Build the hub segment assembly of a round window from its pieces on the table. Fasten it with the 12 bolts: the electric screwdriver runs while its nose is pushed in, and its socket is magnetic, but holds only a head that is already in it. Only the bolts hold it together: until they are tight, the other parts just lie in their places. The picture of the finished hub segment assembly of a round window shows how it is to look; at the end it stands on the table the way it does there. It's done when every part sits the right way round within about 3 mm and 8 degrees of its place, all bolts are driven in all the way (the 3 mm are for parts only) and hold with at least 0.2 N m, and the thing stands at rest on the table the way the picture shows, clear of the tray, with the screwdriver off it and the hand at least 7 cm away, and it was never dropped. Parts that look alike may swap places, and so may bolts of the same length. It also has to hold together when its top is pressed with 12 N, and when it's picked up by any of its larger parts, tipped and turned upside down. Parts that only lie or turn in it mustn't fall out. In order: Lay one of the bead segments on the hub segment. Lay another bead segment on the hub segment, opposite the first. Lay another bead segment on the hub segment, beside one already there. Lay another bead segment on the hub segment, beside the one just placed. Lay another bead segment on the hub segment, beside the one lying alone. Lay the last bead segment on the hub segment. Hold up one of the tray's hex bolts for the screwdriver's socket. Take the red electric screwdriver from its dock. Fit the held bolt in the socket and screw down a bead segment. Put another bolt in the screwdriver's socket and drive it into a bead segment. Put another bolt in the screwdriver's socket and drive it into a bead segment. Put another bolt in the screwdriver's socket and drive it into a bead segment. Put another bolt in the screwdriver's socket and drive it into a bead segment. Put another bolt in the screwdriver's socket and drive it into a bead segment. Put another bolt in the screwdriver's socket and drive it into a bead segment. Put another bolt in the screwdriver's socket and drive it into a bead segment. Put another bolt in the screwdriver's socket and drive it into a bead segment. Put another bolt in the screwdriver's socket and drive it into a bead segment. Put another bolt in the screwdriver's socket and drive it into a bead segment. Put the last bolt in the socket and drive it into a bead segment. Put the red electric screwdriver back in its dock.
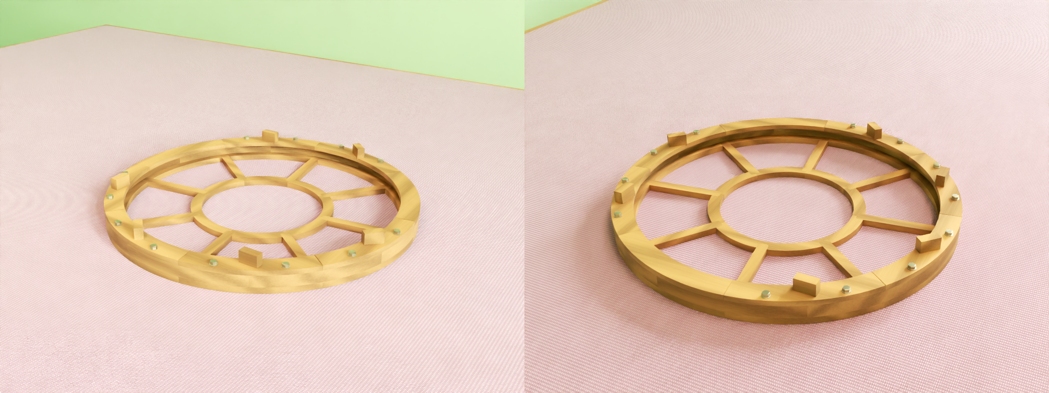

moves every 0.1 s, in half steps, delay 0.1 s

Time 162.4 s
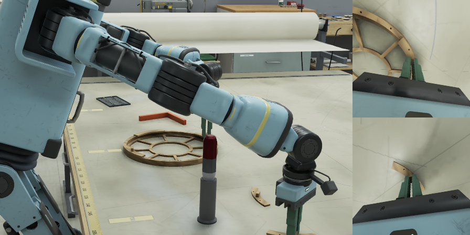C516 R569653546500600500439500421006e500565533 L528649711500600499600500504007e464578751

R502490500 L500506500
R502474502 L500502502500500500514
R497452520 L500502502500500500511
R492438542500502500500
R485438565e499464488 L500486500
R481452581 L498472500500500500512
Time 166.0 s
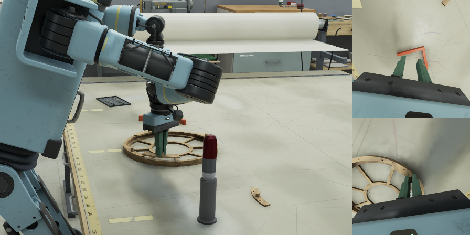C516 R491646656500600500433500426006e514573584 L482620787500600500600500505030e406554786

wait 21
R498506500
R498510502500502500500
R498512502
R500508502
R500504502
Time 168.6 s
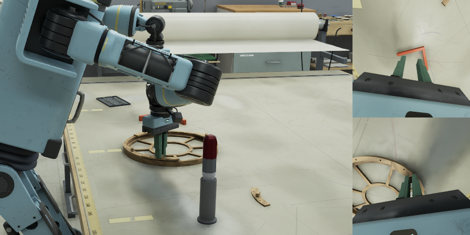C516 R490648656500600500432500426006e514574585 L482620787500600500600500505030e406554786

R502502504
R502502506
R500500506
R500502504
R500506502
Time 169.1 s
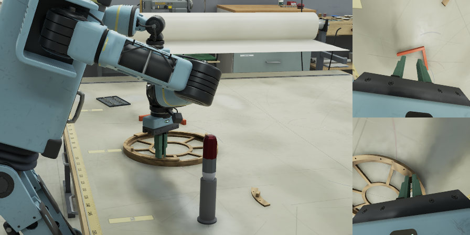C516 R491648657500600500432500426006e513574586 L482620787500600500600500505030e406554786

R500508500
R500508500
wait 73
R500506500
R500502500500500500514
R500502500500500500511
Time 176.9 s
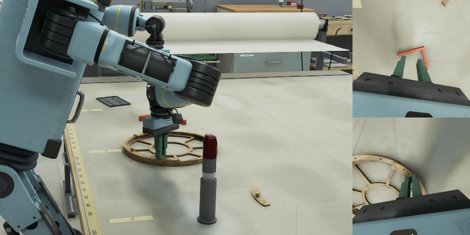C516 R491649657500600500432500426006e513575586 L482620787500600500600500505030e406554786

hold
hold
hold
R500490500
R500478500500500500512
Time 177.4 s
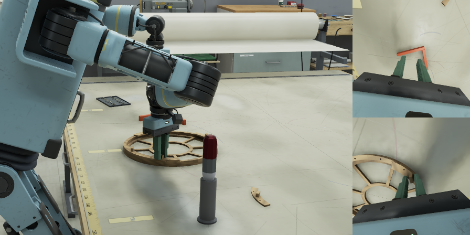C516 R491649657500600500432500426017e513575586 L482620787500600500600500505030e406554786

R508456490
R519436475
R532432455
R545442436
R555452426
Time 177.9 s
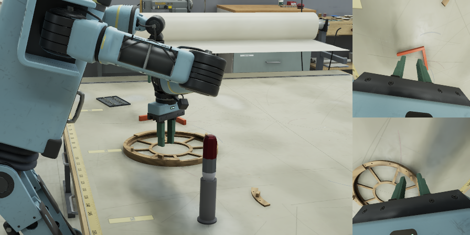C516 R496635650500600500432500426029e516567579 L482620787500600500600500505030e406554786

R563462427
R565468427e489462417
R561468422
R557470424
R557474430
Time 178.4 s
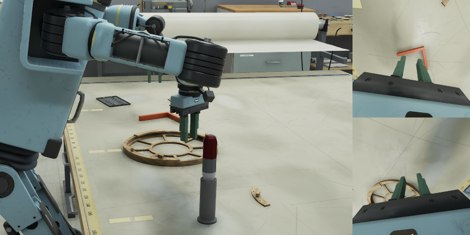C516 R512625630500600500432500426029e514557556 L482620787500600500600500505030e406553786

R550478442
R540482454
R527488467
R519492479
R510496488
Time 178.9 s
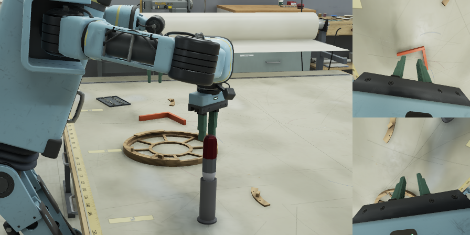C516 R523620617500600500432500426029e509553543 L482620787500600500600500505030e406554786

hold
hold
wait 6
B500501500
B500504500
B500509500
